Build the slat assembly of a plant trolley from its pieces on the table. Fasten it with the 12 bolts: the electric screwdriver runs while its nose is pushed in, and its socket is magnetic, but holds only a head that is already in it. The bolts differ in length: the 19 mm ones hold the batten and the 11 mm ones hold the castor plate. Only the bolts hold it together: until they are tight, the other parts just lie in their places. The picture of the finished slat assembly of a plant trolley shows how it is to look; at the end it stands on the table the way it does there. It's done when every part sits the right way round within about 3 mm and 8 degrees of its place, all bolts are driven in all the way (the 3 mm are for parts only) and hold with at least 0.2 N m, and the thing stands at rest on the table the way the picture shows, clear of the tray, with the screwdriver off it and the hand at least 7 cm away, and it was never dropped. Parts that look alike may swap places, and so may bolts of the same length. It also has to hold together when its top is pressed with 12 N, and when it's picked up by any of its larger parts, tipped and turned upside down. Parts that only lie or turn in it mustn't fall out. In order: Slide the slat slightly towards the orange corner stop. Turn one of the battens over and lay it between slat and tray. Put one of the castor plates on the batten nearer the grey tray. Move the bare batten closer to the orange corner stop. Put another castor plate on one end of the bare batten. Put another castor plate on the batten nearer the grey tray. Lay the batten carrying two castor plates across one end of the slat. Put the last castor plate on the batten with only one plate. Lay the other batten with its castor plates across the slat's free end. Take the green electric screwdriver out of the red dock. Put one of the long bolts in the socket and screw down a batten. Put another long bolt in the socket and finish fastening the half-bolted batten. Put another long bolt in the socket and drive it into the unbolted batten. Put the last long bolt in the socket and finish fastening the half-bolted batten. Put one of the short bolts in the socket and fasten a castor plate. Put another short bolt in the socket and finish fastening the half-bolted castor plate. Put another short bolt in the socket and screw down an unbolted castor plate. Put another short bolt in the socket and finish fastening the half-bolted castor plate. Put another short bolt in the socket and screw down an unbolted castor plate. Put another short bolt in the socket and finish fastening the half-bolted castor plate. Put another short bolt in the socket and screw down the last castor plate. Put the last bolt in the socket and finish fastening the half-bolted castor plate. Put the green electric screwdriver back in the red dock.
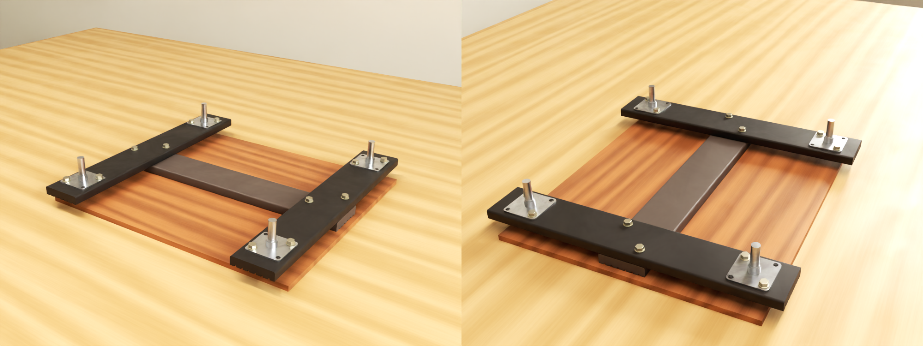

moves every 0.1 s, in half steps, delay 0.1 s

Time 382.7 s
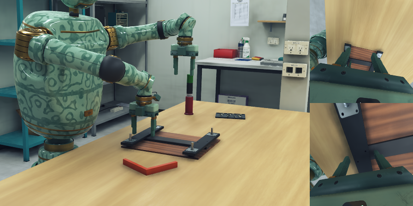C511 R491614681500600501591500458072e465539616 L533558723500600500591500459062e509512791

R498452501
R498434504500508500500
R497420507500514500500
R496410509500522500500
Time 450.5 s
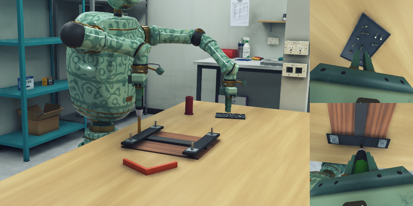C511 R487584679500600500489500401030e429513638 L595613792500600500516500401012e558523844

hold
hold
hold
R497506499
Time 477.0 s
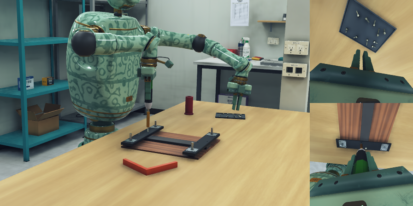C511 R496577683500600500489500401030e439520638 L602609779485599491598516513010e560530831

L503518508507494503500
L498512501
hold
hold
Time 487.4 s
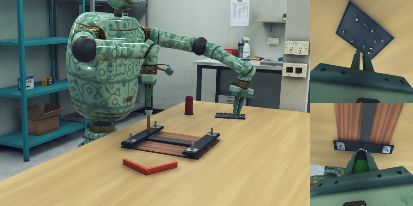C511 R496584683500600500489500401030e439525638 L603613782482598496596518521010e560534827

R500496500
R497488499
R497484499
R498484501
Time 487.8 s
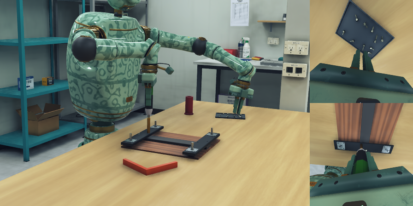C511 R496583683500600501489501401030e439524638 L603613782482598496596518521010e560534827

R498490501
hold
hold
hold
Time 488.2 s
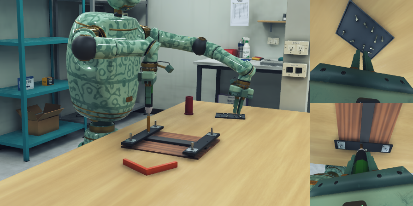C511 R496582683500600500489500401030e439523638 L603613782482598496596518521010e560533827

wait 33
L499500503
L499504506
L498506508500498500500
L498508508
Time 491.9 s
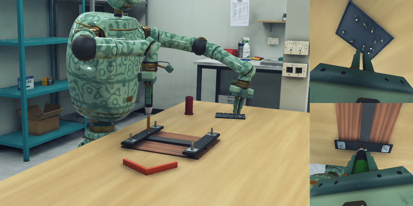C511 R496582683500600500489500401030e439523638 L603613782482598496596518521010e560534827

L499508506
L498510501
L499510498
L500512500
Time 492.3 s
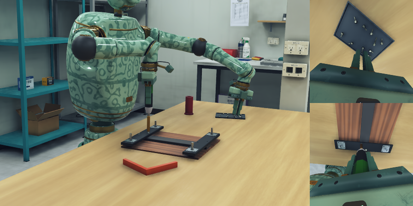C511 R496582683500600500489500401030e439523638 L603615783482598496596519521010e559535827

L500512500
L498510501
L500506500
L500504500
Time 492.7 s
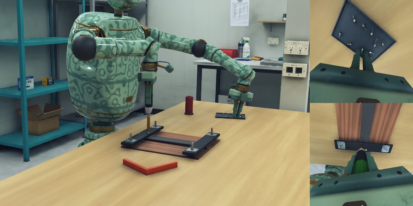C511 R496582683500600500489500401030e439523638 L603618783482598496596519521010e559537826

L498502501
hold
hold
hold
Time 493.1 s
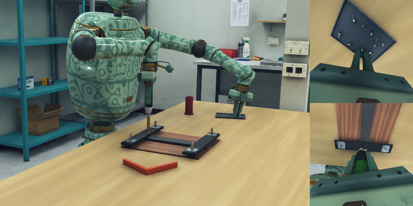C511 R496582683500600500489500401030e439523638 L603618783482598496596518521010e559537826

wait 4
L498502501500500500497
hold
hold
L498502501500500500509
hold
hold
L498502501500500500497
hold
hold
hold
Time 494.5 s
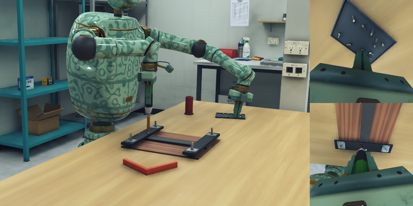C511 R496582683500600500489500401030e439524638 L603618783482598495596518521003e559537827

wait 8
L496500505
L495498510
L496498509503500493500
L499500506505500482500
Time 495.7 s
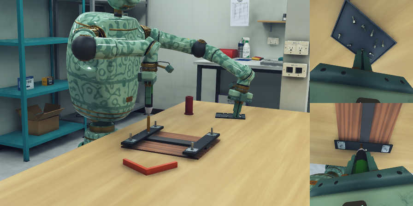C511 R496582683500600500489500401030e439524638 L603618784482598496596518521004e559537828

L498502501506500475500
L498504501504500476500
L498504501504500483496
L498506501
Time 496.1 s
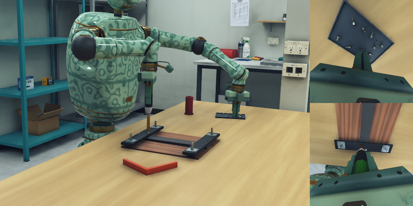C511 R496582683500600500489500401030e439523638 L603619784497600499598503522004e559533834

hold
L498504501498500501509
hold
hold
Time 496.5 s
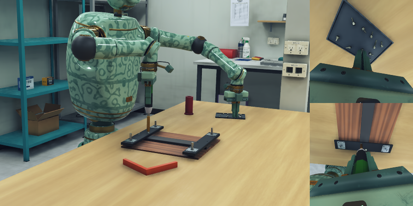C511 R496582683500600500489500401030e439524638 L603619784500600500598500522003e559533834

L500502500500500500509
hold
L500502500
hold
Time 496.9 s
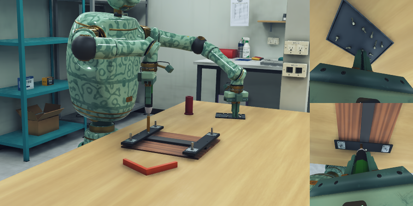C511 R496582683500600500489500401030e439524638 L603619784500600500598500522004e559533834

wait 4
L500502500500500500492
L498498501
L497496499
hold
L500498500500500500515
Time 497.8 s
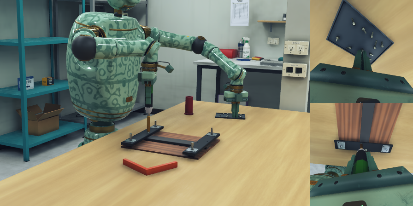C511 R496582683500600500489500401030e439524638 L602619784500600500598500522003e559533835

L500498500500500500506
hold
hold
hold
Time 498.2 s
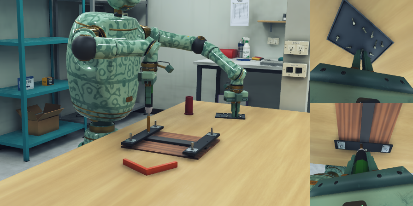C511 R496582683500600500489500401030e439523638 L602619784500600500598500522008e559533834

L501502502
hold
hold
L500500500500500500497
hold
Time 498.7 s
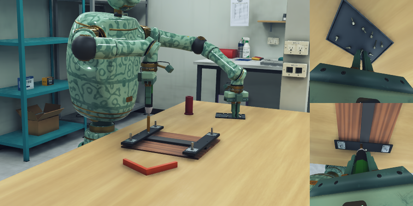C511 R496582683500600500489500401030e439523638 L603619784500600500598500522008e559533834

L498500501500500500497
hold
hold
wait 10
R498492501 L500496500
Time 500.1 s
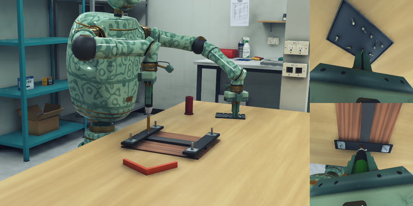C511 R496582683500600500489500401030e439523638 L603619784500600500598500522003e559533834

R498484501 L500492500e501490497
R500468500 L497482495497504499500
R502452499 L491472489495512496500
R508442502 L481470477491526489500
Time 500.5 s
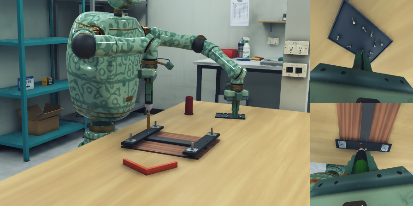C511 R496577683500600500489500401030e439522638 L602617784501600499598500520003e559531834

R517440508 L470472460484542482500
R533446519 L458478441480560472500
R554458530 L451482429478572464500
R575468540 L447486423480578456500
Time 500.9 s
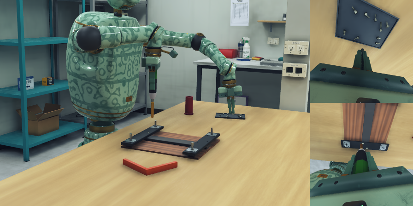C511 R501566685500600500489500401030e443515639 L595611774514598485598484486003e558529841

R585476546 L447486423481578451500
R590480550 L444488419485576446500e495518508
R589482551 L443488417489572441500
R589482551 L443488417493568436500
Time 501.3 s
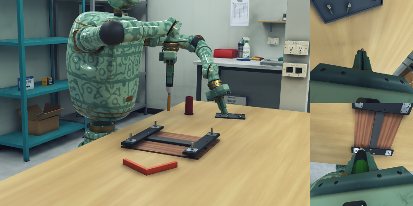C511 R519562695499600500489500401030e463511646 L584609758533586461565450443003e557532845

R593478550501498497500 L444484419497566431500
R595478549 L444482419501560426500
R593480550 L444480422503554422500
R584488544 L442480423504550417500
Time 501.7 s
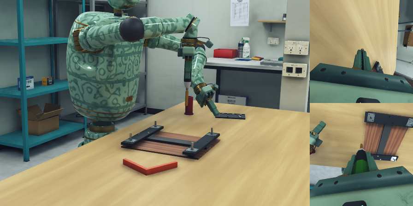C511 R538558705499600500490500401030e480508658 L573606741548566442504432427003e556540840

R569496535 L440482424508544415500e493548433
R546506521 L439482425510538414500
R525516510 L438480423513532412500
R509518504e508522505 L441480429512524414500
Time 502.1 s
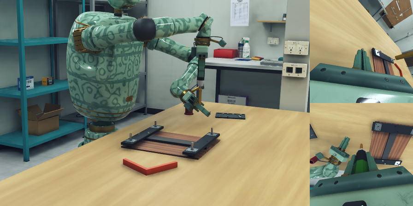C511 R551558711499600500490500401030e491508670 L560602726559536428445453431003e555550827

R501514502 L445480435512518422500
R500506500 L459482450509512440500
R498502501 L471488466507506458500
L485494484504502476500e491504470
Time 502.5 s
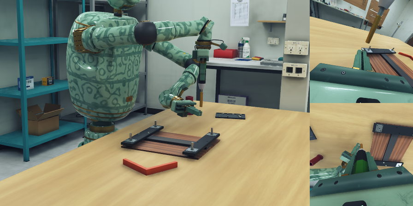C511 R552561711500600500490500401030e492511670 L551599713562511423423494437003e551557811

hold
hold
hold
hold
hold
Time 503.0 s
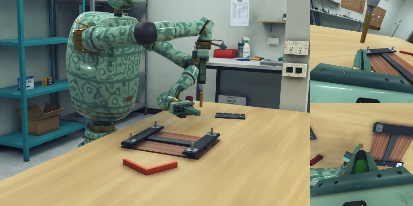C511 R552561711500600500490500401030e492511670 L550598712563508422422500437003e549558807

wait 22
R490504506
R480510510
R482512509
R492508503
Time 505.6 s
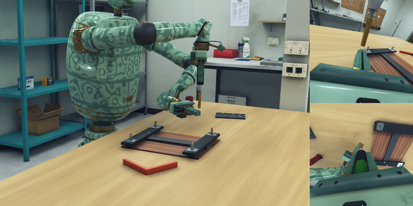C511 R550563713500600500490500401030e491512670 L550599712563508422422500437003e549558807

R498506501
R498504501
R498504501
R498504501
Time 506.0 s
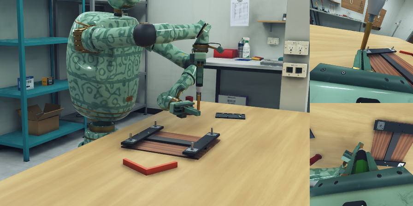C511 R549565713500600500490500401030e491513669 L550599712563508422422500437003e549558807

R498506501
R498510501 L499496498499502498500
R498512501
R498512501
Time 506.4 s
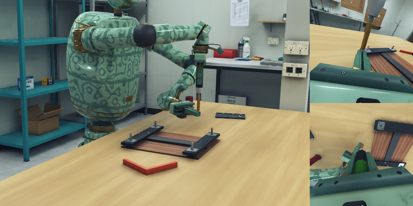C511 R549566713500600500490500401030e491514669 L550599712562509422422500438003e549557807

R498510501500500500500
R498508501
hold
hold
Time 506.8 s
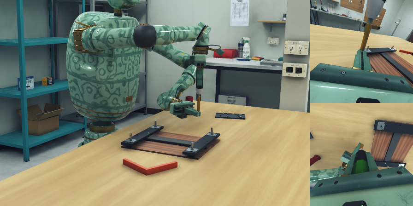C511 R549567713500600500490500401029e491514669 L550599712562508422422500438003e550557807

L498494501
hold
hold
hold
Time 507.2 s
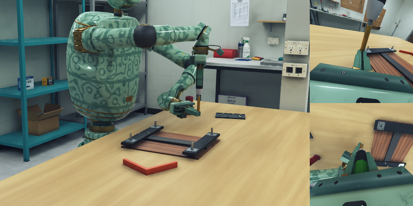C511 R549567713500600500490500401030e491514669 L550599712562508422422500438003e550557807

R498502501
R498496501
R498494501
R498494501
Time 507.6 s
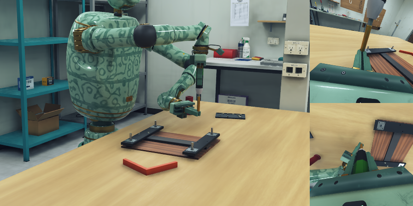C511 R549566713500600500490500401030e491514669 L550599712562508422422500438003e550557807

R498496501
hold
hold
hold
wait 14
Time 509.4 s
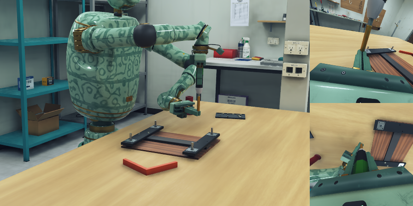C511 R549566713500600500490500401030e491514669 L550598712562508422422500438002e550557807

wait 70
L498500501500500500514
hold
hold
hold
hold
R498494501
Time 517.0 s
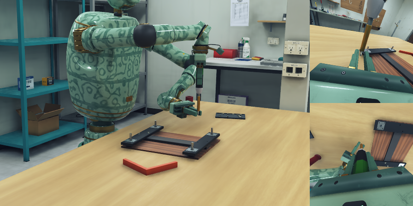C511 R549566713500600500490500401030e491514669 L550599712562508422422500438016e550557807

R500492500
R500486500 L498498501
R499478503 L497498502500500500497
R499470498 L494498509498498501507
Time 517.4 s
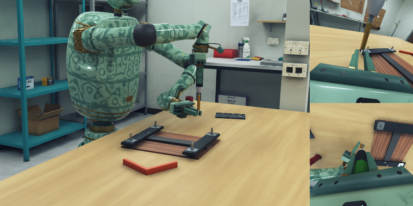C511 R549564713500600500490500401030e491513669 L549599712562508422422500438015e550557807

R498466494 L491498515498498504500
R498468475 L493498523492498517500
R497476457 L502500529485496533500
R493484433 L515502538476492553500
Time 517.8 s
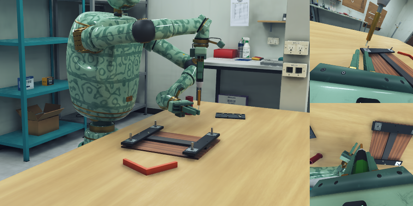C511 R549559709500600500490500401030e490509669 L548598716562510422423491437013e550558810

R491492414 L527506542468488570500
R489498400 L535506544463484580500e509492570
R489502396 L537506543462480583500
R488502394 L536504546462474583500
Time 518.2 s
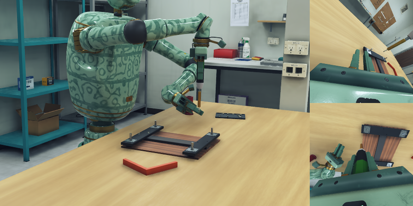C511 R548558691500600501490501401030e483510661 L554600724561524425447442438013e551558823

R487502397 L535504549464470582500
R487502397 L537504548464466582500e496490564
R487504400 L538506545465464579500
R487508409 L536508546466460578500
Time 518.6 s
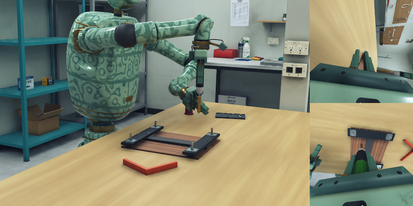C511 R545559672500600501490501401030e476513653 L561601733558539429498413450013e551557837

R490514421 L535508549468456577500
R494522442 L534506547470452573500e492486540
R497534464e493530493 L534506547470450573500
R496542486 L533506545472446572500
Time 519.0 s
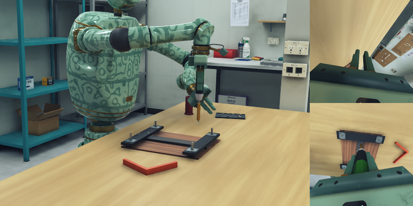C511 R544563654500600500490500401030e472516650 L570602743553557437563424485013e549555848

R496548498 L533506545474442571500
R498542501 L534502547476438567500e495482522
R497540502 L533504548478436566500
R498530501 L534504547478432563500
